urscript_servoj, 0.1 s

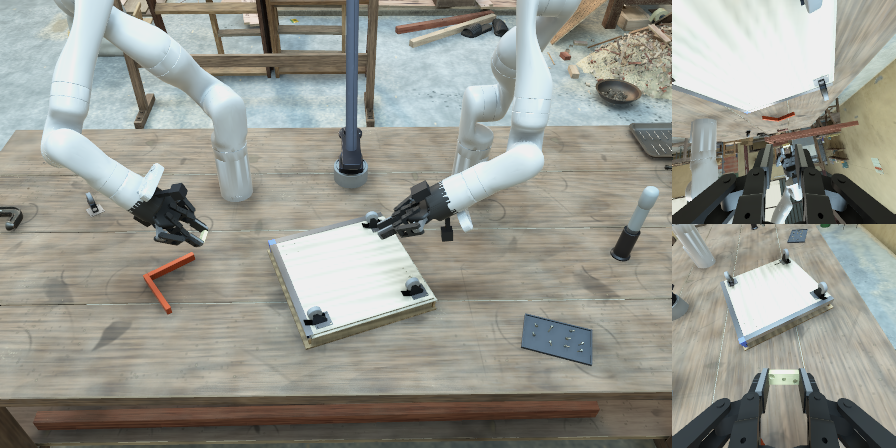R joints -56 36 -35 104 -21 66 117, 425 -356 953, 0 69 -73, 99 -12 -11, 32. L joints -4 30 -6 122 -75 57 -22, 429 67 968, 5 -84 -54, 98 -5 17, 24. Camera 1311 -56 1812, -73 1 -69, 1 100 0
servoj([-0.9827, 0.6350, -0.6039, 1.8204, -0.3672, 1.1438, 2.0453]) # right
rq_move(160) # right
servoj([-0.0673, 0.5179, -0.1014, 2.1371, -1.3160, 0.9957, -0.3860]) # left
rq_move(182) # left

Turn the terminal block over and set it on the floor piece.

servoj([-0.9722, 0.6583, -0.6221, 1.8789, -0.4768, 1.1351, 1.9704]) # right
rq_move(254) # right
servoj([-0.1149, 0.5909, -0.1416, 2.1663, -1.3992, 1.0645, -0.1809]) # left
